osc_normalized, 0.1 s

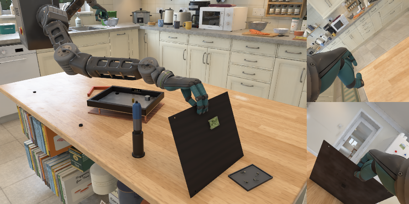R 270 -1033 202, 14 -60 -79, 26 -74 61, 0, tips 16 44 122, 21 55 125, 4 55 125, -13 53 123. L 509 331 360, 0 0 -100, -99 -17 0, 16, tips 17 -25 107, 17 -68 107, 6 -43 74, -10 -41 66. Base. Camera -241 -1556 521, 50 78 -38, 84 -54 -1

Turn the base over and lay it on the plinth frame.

[-0.001, 0.042, -0.002, -0.006, -0.011, -0.030, 1.00, 0.000, 0.000, 0.000, 0.000, 0.000, 0.000, 0.000, 0.000, 0.000, -0.004, 0.008, 0.004, 0.000, 0.000, 0.000, 0.000, 0.000, 0.000, 0.67, 0.000, 0.000, 0.000, 0.000, 0.000, 0.000, 0.000, 0.000, 0.000, 0.000, 0.000, 0.000, 0.000, 0.000, 0.000]
